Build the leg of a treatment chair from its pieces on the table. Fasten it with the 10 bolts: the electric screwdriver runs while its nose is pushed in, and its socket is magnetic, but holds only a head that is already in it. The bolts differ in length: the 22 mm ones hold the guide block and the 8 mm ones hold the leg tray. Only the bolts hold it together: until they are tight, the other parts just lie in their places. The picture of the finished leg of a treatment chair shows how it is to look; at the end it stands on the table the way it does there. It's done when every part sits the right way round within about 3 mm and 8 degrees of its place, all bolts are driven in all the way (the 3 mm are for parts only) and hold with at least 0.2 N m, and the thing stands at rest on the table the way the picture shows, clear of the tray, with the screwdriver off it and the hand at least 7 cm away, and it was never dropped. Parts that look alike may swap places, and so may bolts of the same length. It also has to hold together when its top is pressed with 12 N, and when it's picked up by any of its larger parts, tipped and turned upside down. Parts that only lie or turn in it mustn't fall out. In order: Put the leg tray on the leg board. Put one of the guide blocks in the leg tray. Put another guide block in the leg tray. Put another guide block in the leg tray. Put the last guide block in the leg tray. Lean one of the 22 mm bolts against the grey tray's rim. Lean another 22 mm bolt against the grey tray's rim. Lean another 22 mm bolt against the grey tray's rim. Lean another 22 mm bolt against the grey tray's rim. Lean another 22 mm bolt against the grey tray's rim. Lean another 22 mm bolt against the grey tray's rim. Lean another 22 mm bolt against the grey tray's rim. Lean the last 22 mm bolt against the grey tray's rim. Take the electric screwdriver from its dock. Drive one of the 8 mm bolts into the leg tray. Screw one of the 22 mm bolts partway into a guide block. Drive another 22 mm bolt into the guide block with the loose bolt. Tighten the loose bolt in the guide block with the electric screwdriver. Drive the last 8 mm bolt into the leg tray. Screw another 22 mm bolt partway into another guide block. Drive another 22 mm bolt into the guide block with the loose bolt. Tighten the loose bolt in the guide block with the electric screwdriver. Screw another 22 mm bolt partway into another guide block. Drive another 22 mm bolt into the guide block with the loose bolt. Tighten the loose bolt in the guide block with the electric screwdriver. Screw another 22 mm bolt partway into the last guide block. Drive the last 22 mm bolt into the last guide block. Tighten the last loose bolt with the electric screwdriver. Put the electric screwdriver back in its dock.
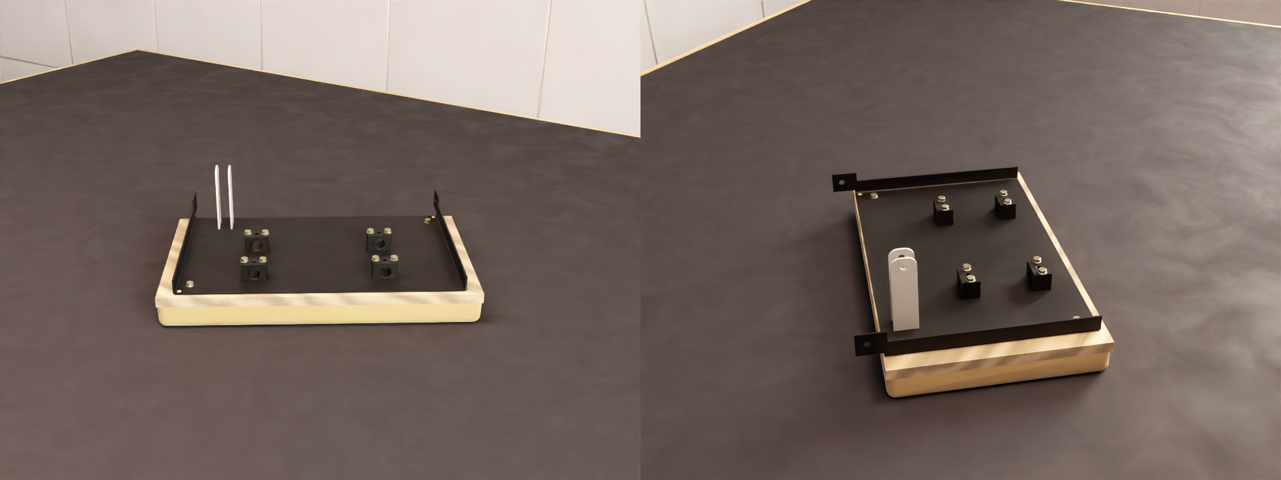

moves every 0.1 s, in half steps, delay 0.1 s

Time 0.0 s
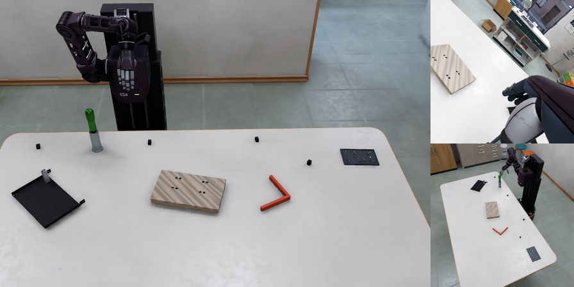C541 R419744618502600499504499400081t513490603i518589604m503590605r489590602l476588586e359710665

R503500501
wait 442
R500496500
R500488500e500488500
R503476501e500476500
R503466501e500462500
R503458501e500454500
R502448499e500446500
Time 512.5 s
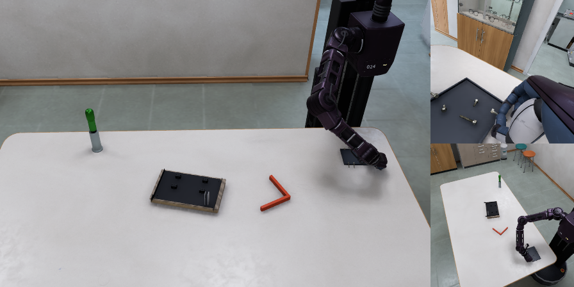C541 R666831588495589545599498515000t515534590i516545591m506537557r491535551l482534547e602750591

R498504494507526502500
R500506496504520500500
R501504497
hold
hold
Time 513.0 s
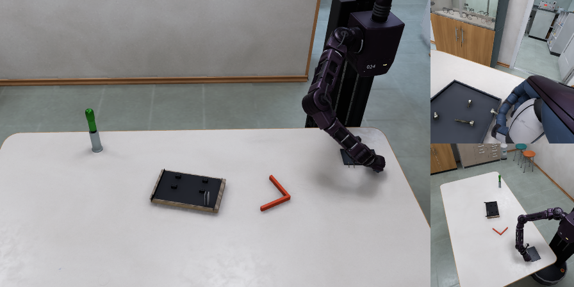C541 R666832587502587549600498498000t515534590i516545591m506537557r491535551l482534547e598751593

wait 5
R501502502
R501510504498500501500t499501500
R502514506
R503510503t500501500i500499500
R503504501t501498500i500502500
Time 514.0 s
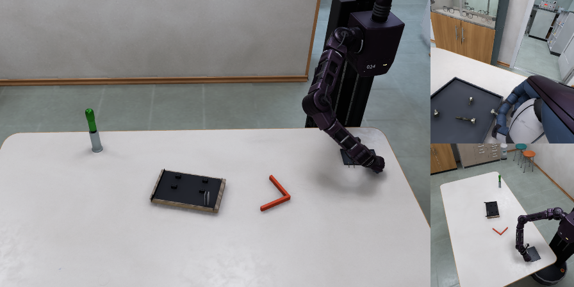C541 R666834588502588548600499498000t514534590i516546591m506537557r491535551l482534547e598752593

Rt501496500i500504500
hold
Rt500497500m500500502r500500502l500500501
Rt499498500i499501501m500500503l500499502
Ri499501501m500500504
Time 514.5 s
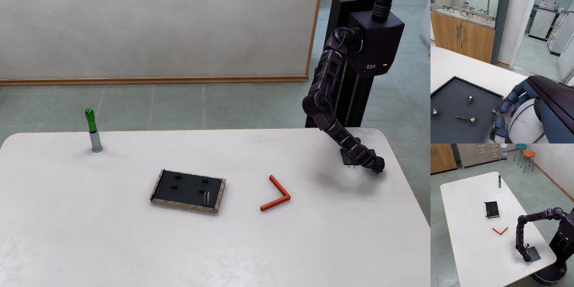C541 R666834588502588548600499498000t515530590i516549591m506537558r492535552l482534547e598753593

Rr500500502l500499502
Rt500499500
Rm500500501
Rr500499501
Rl501500501
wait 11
R501488502498502501500e496486495
R500466504
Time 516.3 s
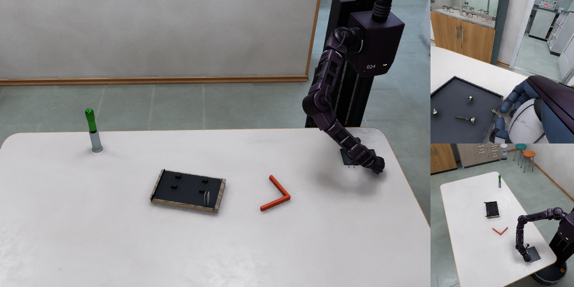C541 R666834588502588548600499498002t515529590i515550592m506536562r492534555l483532550e598753593

R493442509492504501500
R484422515482508503500
R479424523474512504500
R479446528469514503500
R481480529471514503500e486432497
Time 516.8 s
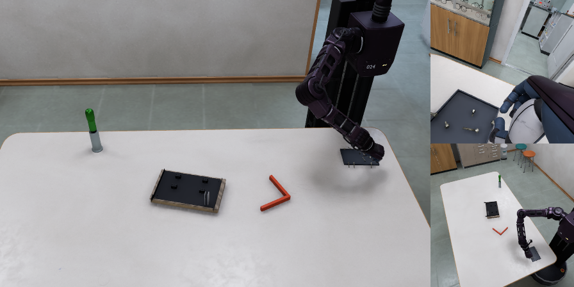C541 R662819590503593535600500491002t515529590i515550592m506536562r492534555l483532550e590739593

R485508523479510502500e500464496
R491526521486506501500
R494534517487506501500
R493540516487506501500
R493542509488506502500
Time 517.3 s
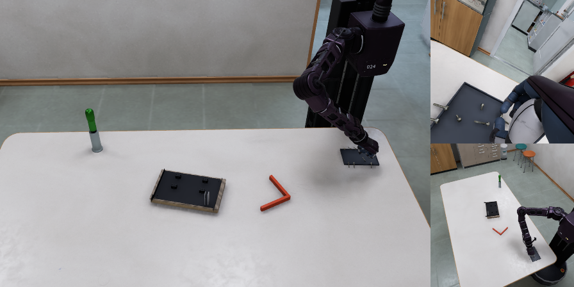C541 R659823594504598520599499484002t515529590i515550592m506536562r492534555l483532550e587733594

R496534506492504501500
hold
hold
hold
hold
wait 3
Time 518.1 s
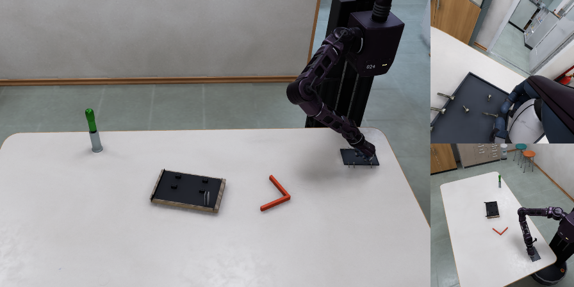C541 R658828595504599515598499482002t515529590i515550592m506536562r492534555l483532550e583743599

R508508503500502500500
R514520509500504500500
R515528511500504500500
R511526506
R505518502
hold
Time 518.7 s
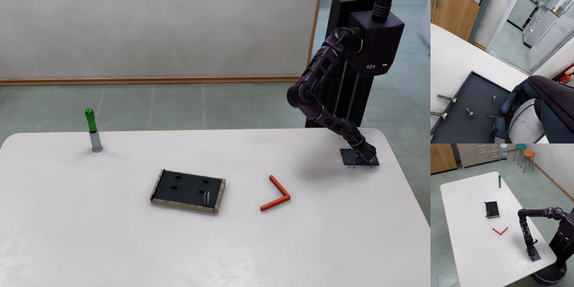C541 R660832596505599516598499480002t515529590i515550592m506536562r492534555l483532550e584748600

R501502502
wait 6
R502502499
hold
R503502501t500501500i500499500
R501502502t500502499i500498499
Rt501505498i501496498m500500498r500500498l500500498
Ri501496498m500500497
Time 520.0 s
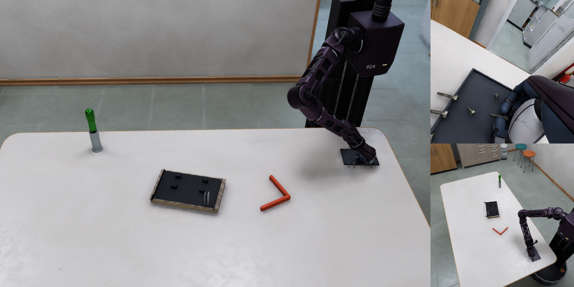C541 R660834596505599515598498480001t515529590i515549591m506536562r492534555l483532550e585749600

Rr500500497l501500498
Rt500502500i500498500m500500497l501500498
Rm500500497r500500498
Rr500500498l500500498
Rt500502500i500498500m500500497r500500498l500500498
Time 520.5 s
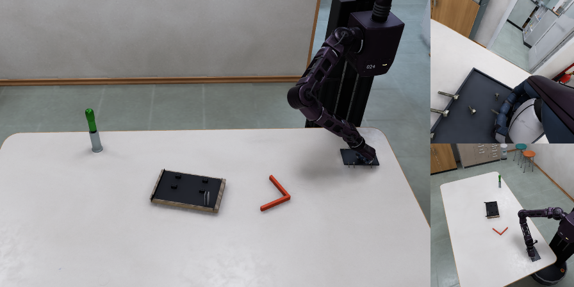C541 R660834596505599515598499480000t515534589i516546590m506537558r492533552l483532547e585749600

Rr500500498
Rm500501498r500501498l500501499
R501502502t500501500i500499500m500501500
Rt500500501m500500501
Ri500500501m500500502r500501501l500501501
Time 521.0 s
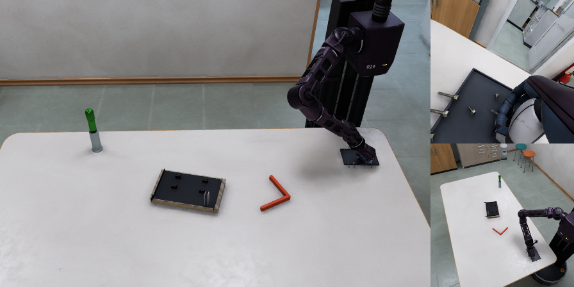C541 R660834596505599515598499480000t515534589i516545590m506537555r492534550l482533545e585749600

Rt500499501m500499503r500500502
Rl500500502
Rt500498501i500501501m500500503r500500503l500499502
Rm499500503l500499502
Rt499499501r500500502l500499502
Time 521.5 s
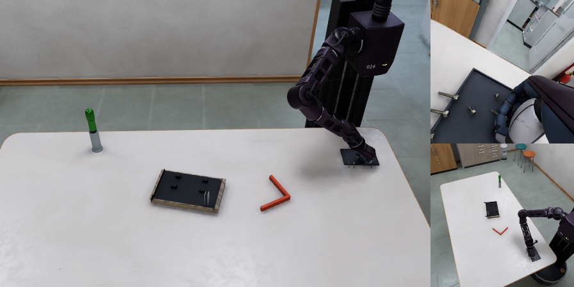C541 R660834596505599515598498480000t515533590i516545591m506536558r492534552l482534547e585749600

Rm500500502
Rr500499501
Rt500501500i500499500
Rm500500499r500500499l500501499
Rm500500498
Rt500502500r500500498l500501498
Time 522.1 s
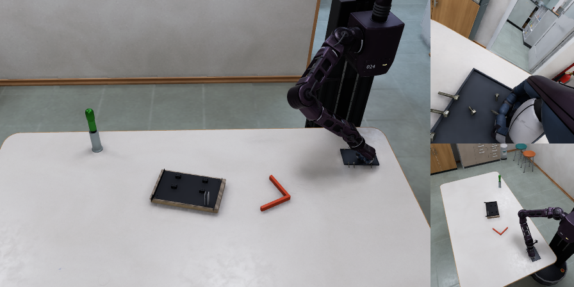C541 R660834596505599515598498480000t515533590i516545591m506537560r492534554l482533548e585749600

R503500501m500500498r500501498
R503498501m500500498
R503494501i500498499
R500488500
R500486500t500501499
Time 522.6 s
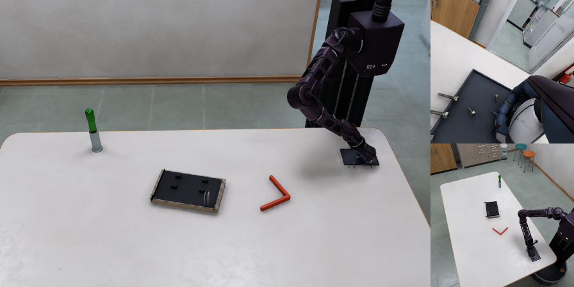C541 R660833596505599515598499480000t515534590i516545591m506537557r492535551l482534547e585749600

hold
hold
hold
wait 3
R503498501
R500482500498494501500
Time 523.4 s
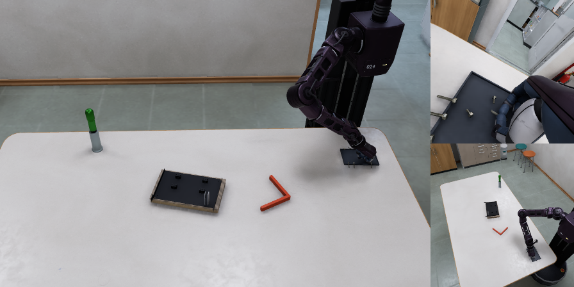C541 R660832596505599515598499480000t515534590i516545591m506537557r492535551l482534547e584748600

R498464501496486501500
R494448500496476501500
R491444504496468500500e506426476
R488448502494464500500e509428479
R486456503494464500500e508440486
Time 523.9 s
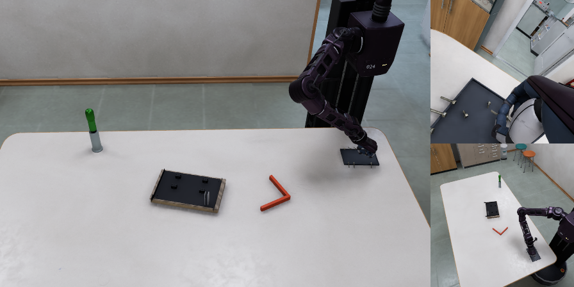C541 R659823596502599513600498494000t515534590i516545591m506537557r492535551l482534547e585737596

R487464501494464500500e503458492
R489472500496462500500e491484504
R487476501496462500500
R488478502495462498500e477514518
R486482503495462498500
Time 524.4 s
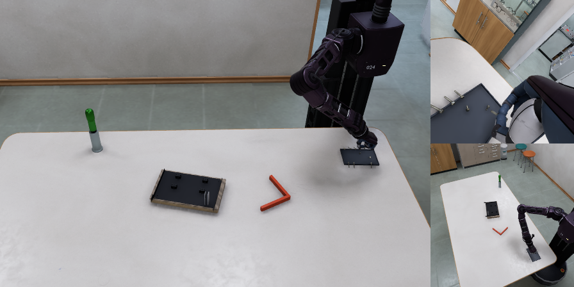C541 R656815595499600508597499524000t515534590i516545591m506537557r492535551l482534547e584729596

R486486503495462498500
R488488502495462498500
R488492502495462498500
R486496501495462498500
R486498501494462496500
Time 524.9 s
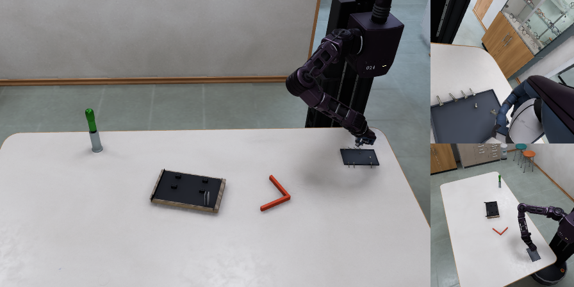C541 R654811596500600503584498554000t515534590i516545591m506537557r492535551l482534547e581731598

R486502501494462496500
R486504501494462496500
R487508501497462497500e510502494
R487510501497462497500
R487514501496464495500
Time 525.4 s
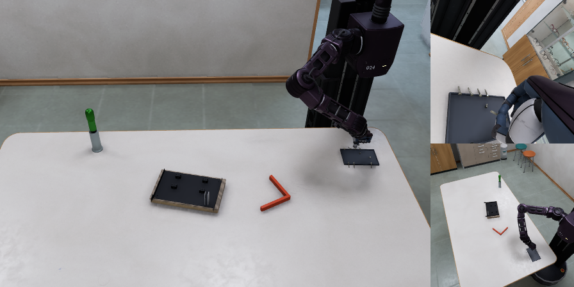C541 R651811596503600499563498578000t515534590i516545591m506537557r492535551l482534547e582733598

R486518501496464495500
R486518501496464495500
R487522501496462495500
R487528501498462494500
R487534499498462494500e521514488
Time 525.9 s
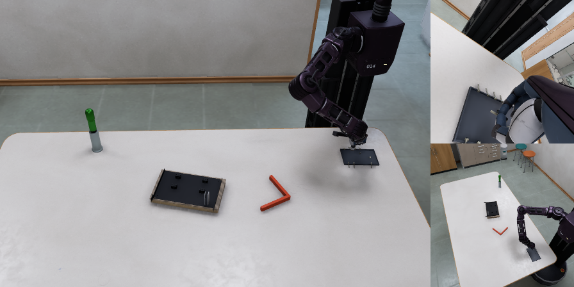C541 R648816596508600498536499593000t515534590i516545591m506537557r492535551l482534547e584736596

R485544499499464496500
R487550501499466496500
R491550504499470496500
R494540502499478496500
R498524501499488498500
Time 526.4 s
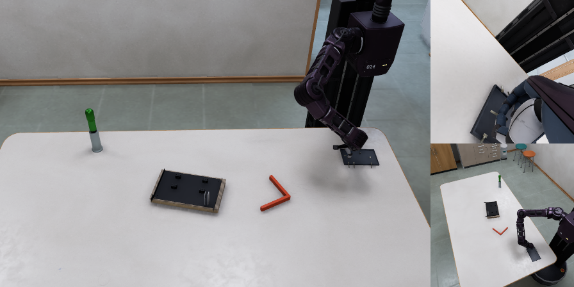C541 R646826597513599501507499600000t515534590i516545591m506537557r492535551l482534547e590741594

R500510500
hold
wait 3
R499500503
R490506502
R482512503
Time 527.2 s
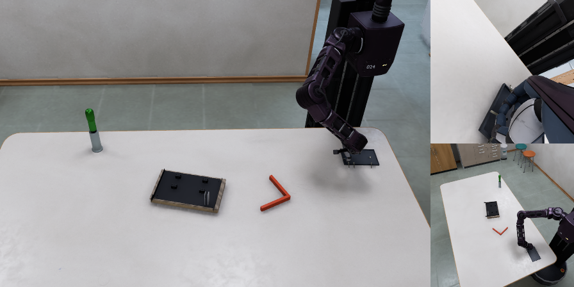C541 R645829597514599501502499600000t515534590i516545591m506537557r492535551l482534547e591743594

R484514502t500502499
R491512504t500501500i500499500
R496508501498500501500
Rt500499500i500501500
R501500502t500496500i499504500
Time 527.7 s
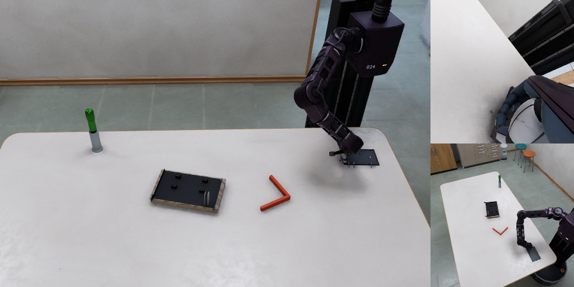C541 R642832597514599501502499600000t515534590i516545591m506537557r492535551l482534547e590744595

hold
R503500501
Rt500498500i500502500
Rt500498500
hold
hold
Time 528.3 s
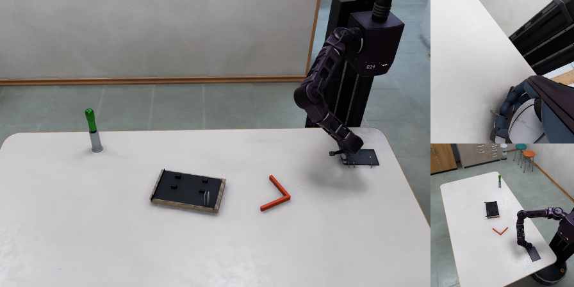C541 R642832597514599500502499600000t515530589i516549591m506537557r492535551l482534547e590744595

hold
Rt500500501
hold
Ri499501501
hold
R501494502i500499500
R501482502
R501468502i500500499m500500501r500500501l500500501
R500456500i500501500m500500502r500500502e487470501
R499454503m500501503
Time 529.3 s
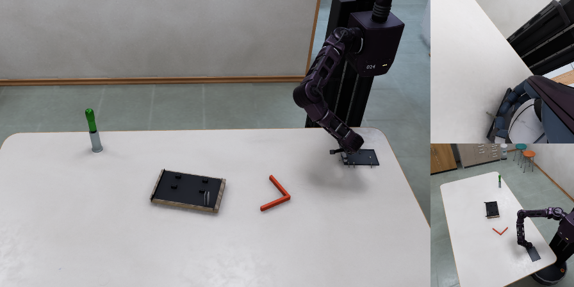C541 R642829597514599500502500600001t515529590i515549591m506536557r492535551l482534547e588743595

R500456500t500499500r500500502l500500501
R500466500m500500502l500500501
R500480500r500499502l501499502
Rm500500501
Rm500500502
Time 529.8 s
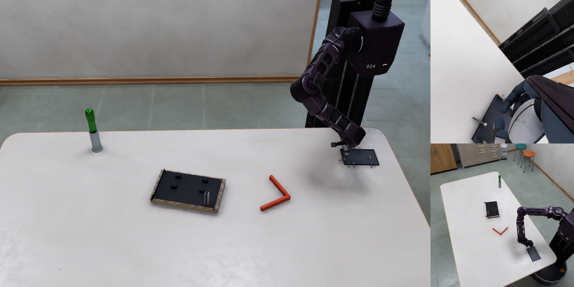C541 R642820597514599500502500600002t515529590i515550591m506537561r492535554l482533549e586737596

Rl500500501
hold
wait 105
B499499500
B497496500
B494490500
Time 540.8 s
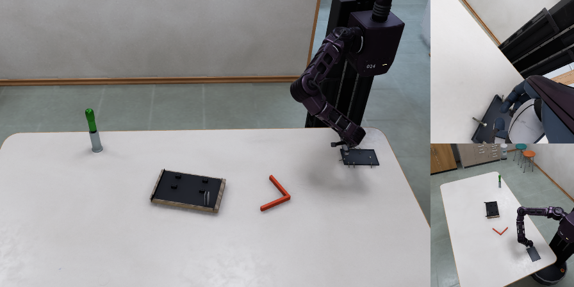C541 R641820597513599500502499600002t515528590i515550591m506537563r492534555l482533550e585737596

B490484500
B486478500
B483473500
B479467500
B476462500
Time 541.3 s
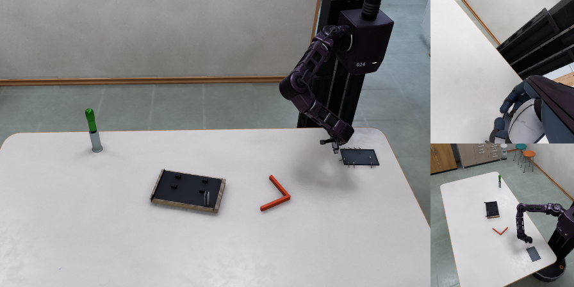C541 R630820602513599500502499600002t515528590i515550591m506537563r492534555l482533550e575737600

B473457501
B470453501
B468449500
B465445500
B464443500
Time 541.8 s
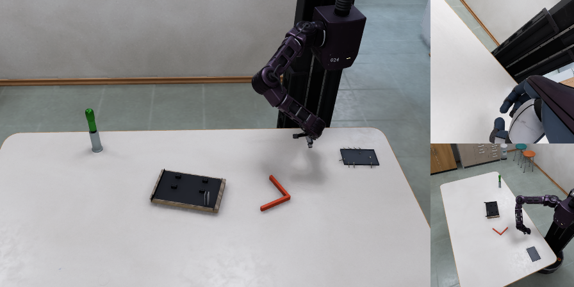C541 R603820611513599500502499600002t515528590i515550591m506537563r492534555l482533550e550737608

B462440500
B461439500
B459436501
B460436501
B459436500
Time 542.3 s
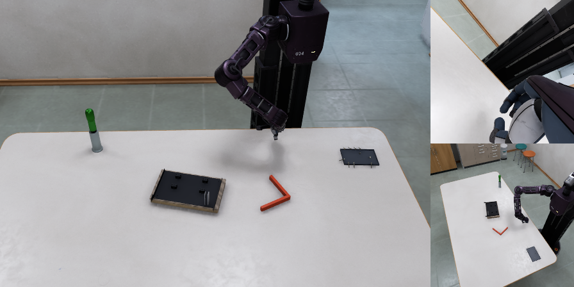C541 R568820624514599500501499600002t515528590i515550591m506537563r492534555l482533550e515737621

B459436500
B460436500
B461438500
B462441500
B464443501
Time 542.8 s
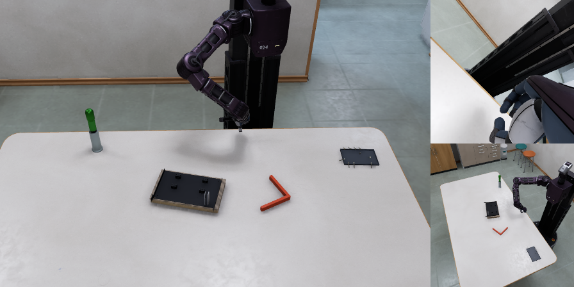C541 R531820637514599500501499600002t515528590i515550591m506537563r492534555l482533550e478737634

B466445501
B468449500
B470453500
B473458500
B476463500
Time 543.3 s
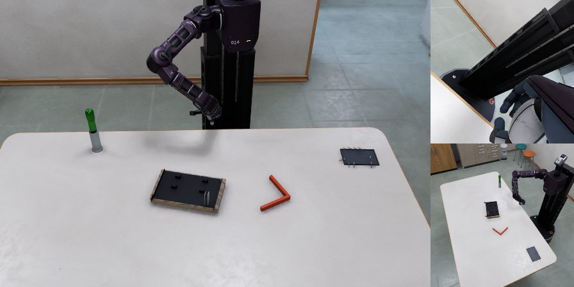C541 R501820647514599500501499600002t515528590i515550591m506537563r492534555l482533550e448737645

B479468500
B483473500
B487479500
B491484500
B494490500
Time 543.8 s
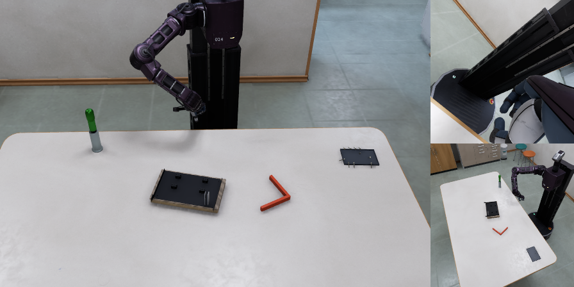C541 R485820653514599500501500600002t515528590i515550591m506537563r492534555l482533550e430737651

hold
hold
hold
hold
hold
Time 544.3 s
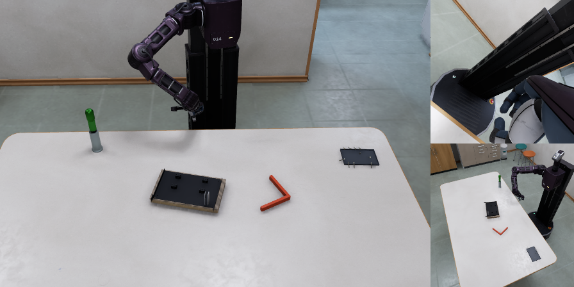C541 R484820654513599500501499600002t515528590i515550591m506537563r492534555l482533550e427737652

hold
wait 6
Ri500501501
Rt500496504i499505506m499500504r500500501
Rt500485512i499518513m499502518r500499513l501498505
Rt499472514i500531513m498527538r498512536l500501523
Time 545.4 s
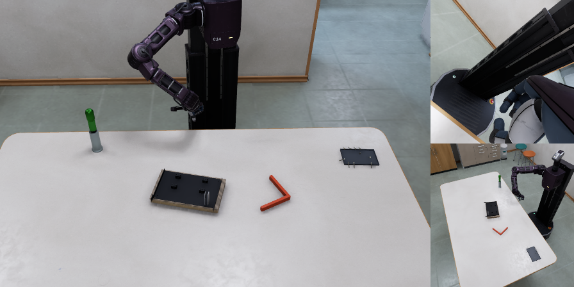C541 R483820654514599500501499600005t515527592i515553595m505536565r492534556l482533550e427737652

Rt500470510i502532507m498548538r497538546l497523539
Rt499474503i504520501m499550524r497550534l493552532
Rt499486499i503510498m500528506r499546513l494553514
Rt499493498m500513499l497532499
Rr501512498l500511496
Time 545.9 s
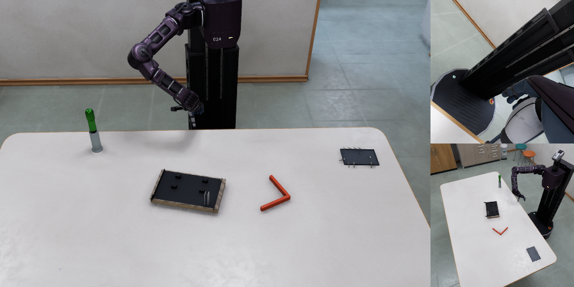C541 R483820654514599500501499600081t513491604i517588605m503585606r489582603l477580590e427737652

Rm500504500l500506497
hold
Rr500501500
hold
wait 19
R504490500500502500500
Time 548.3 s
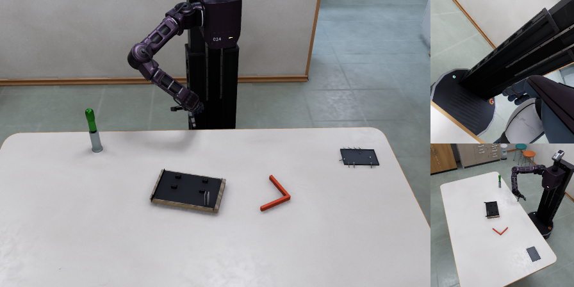C541 R483820654514599500501499600081t513489603i518589604m503590605r490590602l477588586e427737652

R513472499499504498500
R532462498499512496500
R556472495495524491500
R577484494493532488500
R588490494495536487500e519504488
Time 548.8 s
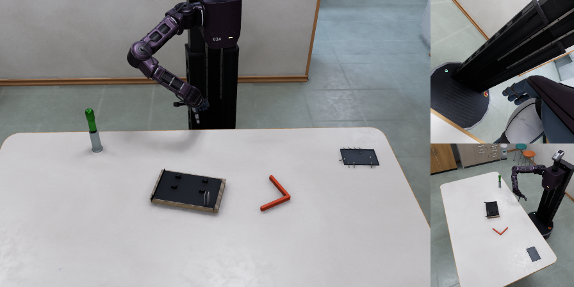C541 R490815652517598497512501599081t513489603i518589604m503590605r490590602l477588586e427735652

R590488493496538484500
R589486491496540484500
R584484489496540484500
R579480488498538484500
R575478488498538484500e517498489
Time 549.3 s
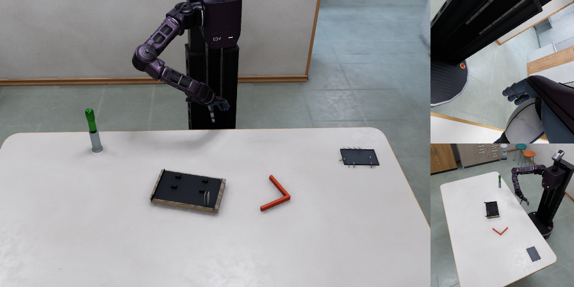C541 R511811648525596486543501590081t513489603i518589604m503590605r490590602l477588586e432737649

R570476488499538481500
R565474485499538481500
R560472483499536481500
R554472479499538481500e517482489
R549470477499538481500
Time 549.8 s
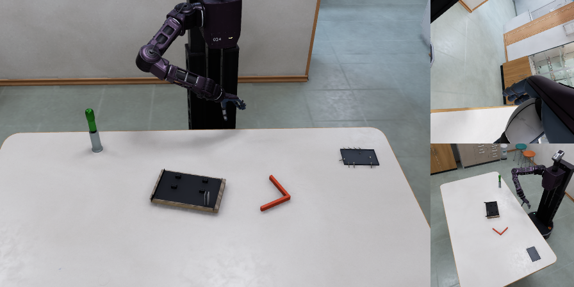C541 R526804643533591477569494573081t513489603i518589604m503590605r490590602l477588586e436736646

R544468474500536478500e510484494
R540466476499534477500
R535464475501532474500
R530464471501532474500
R522466463501534474500
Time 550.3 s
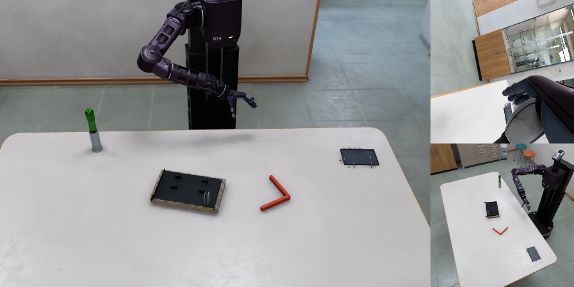C541 R535796636542584466584479550081t513489603i518589604m503590605r490590602l477588586e437737646

R516466459499534475500
R509466458500532472500
R502468456499530470500
R494470457498528468500
R487472456498528468500
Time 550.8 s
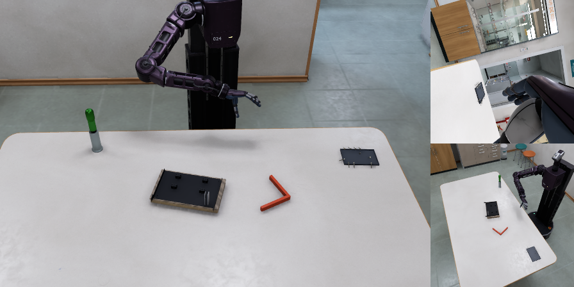C541 R537787626549574455587459527081t513489603i518589604m503590605r490590602l477588586e432754655

R483472455498526468500
R478476455500524466500
R474478454500524466500
R465482454499522464500
R461484455499520464500
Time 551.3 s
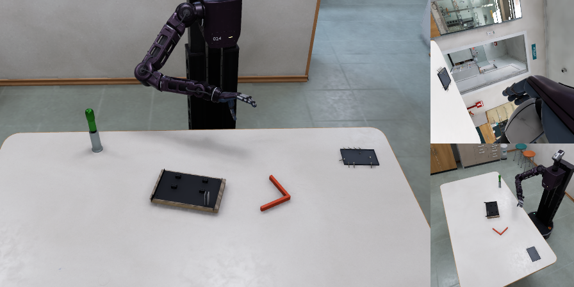C541 R531782615557561445578438511081t513489603i518589604m503590605r490590602l477588586e429767666

R457488457501520463500
R455492457501518463500
R451494461500518461500
R445496463500516461500
R440498468502516461500
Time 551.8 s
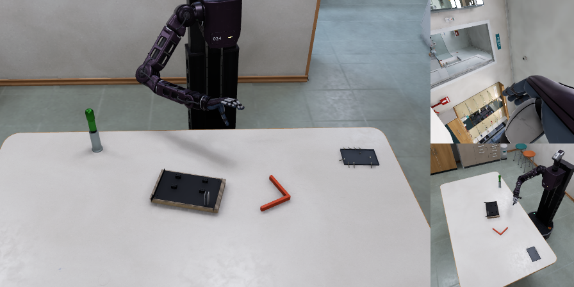C541 R519778604564540435553415499081t513489603i518589604m503590605r490590602l477588586e429776676

R436500469503514463500
R435504472504514460500
R433506472504514460500
R432506475502514461500
R429508478503512463500
